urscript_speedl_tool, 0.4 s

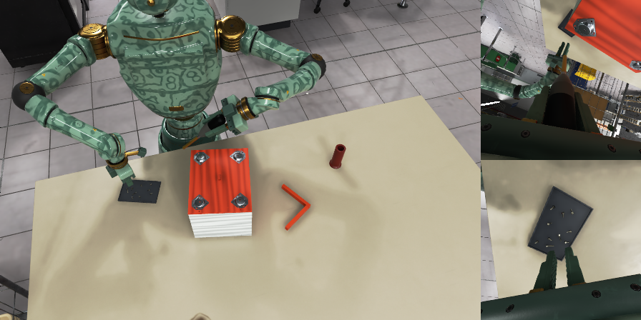R -424 1117 704, 0 100 0, 59 0 -81, 15. L -115 875 745, -88 46 -14, 25 18 -95, 36. Base. Camera 1219, -1 82 58, 100 2 0

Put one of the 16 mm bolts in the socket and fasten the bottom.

speedl(in_tool([-0.034, 0.004, 0.098, 0.00, -0.01, -0.32]), a=5) # right
rq_move(220) # right
speedl(in_tool([0.000, 0.000, 0.000, 0.00, 0.00, 0.00]), a=5) # left
rq_move(194) # left
set_base([0.000, 0.000, 0.000])
